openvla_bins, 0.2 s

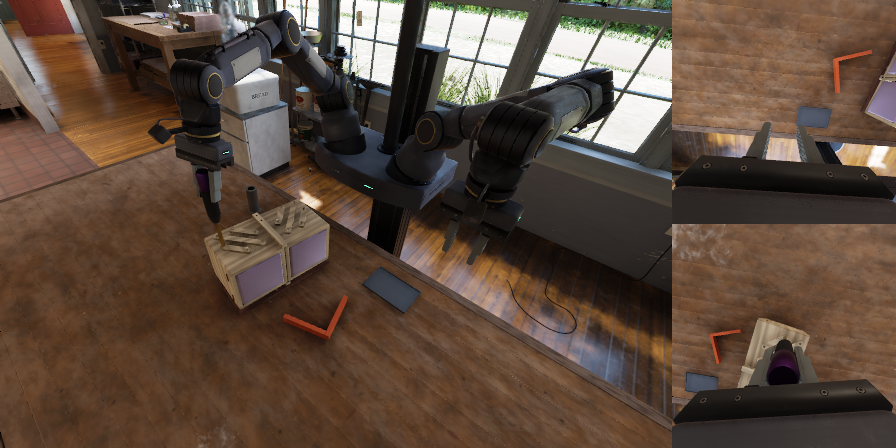R -279 -67 656, -13 85 51, -90 -32 31, 29. L 225 48 544, -5 76 65, -76 -45 47, 36. Base. Camera 725, 5 -76 -65

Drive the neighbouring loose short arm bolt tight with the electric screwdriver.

128 128 128 128 128 128 45 128 128 128 128 128 128 83 128 128 128
